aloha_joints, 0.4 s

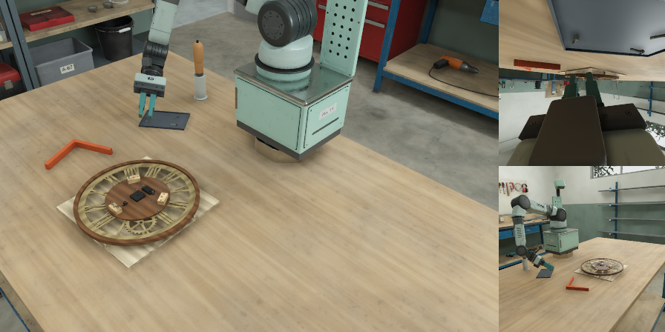R joints 88 68 16 100 42 52 9, 253 -360 59, 63 53 -57, -73 65 -21, 18. Camera 889 698 791, -57 -54 -62, -70 71 2
[1.540, 1.187, 0.279, 1.745, 0.725, 0.915, 0.161, 0.19]

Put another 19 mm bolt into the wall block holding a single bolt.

[1.580, 1.198, 0.258, 1.737, 0.801, 0.918, 0.246, 0.19]
